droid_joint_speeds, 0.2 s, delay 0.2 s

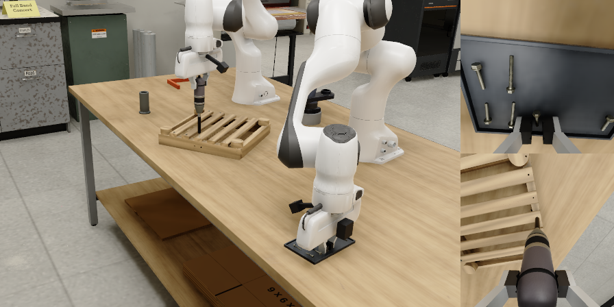R joints 23 23 21 104 -9 54 -65, 536 74 235, 0 1 -100, 92 40 1, 35. L joints -21 46 -18 103 23 34 52, 563 755 16, 0 0 -100, -97 -25 0, 10. Camera 1286 1488 658, -49 -79 -38, -86 52 3

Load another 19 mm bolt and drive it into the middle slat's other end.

[0.00, 0.03, 0.00, 0.01, -0.01, -0.04, -0.03, 1.00, 0.00, 0.00, 0.00, 0.00, 0.00, 0.00, 0.00, 0.75]
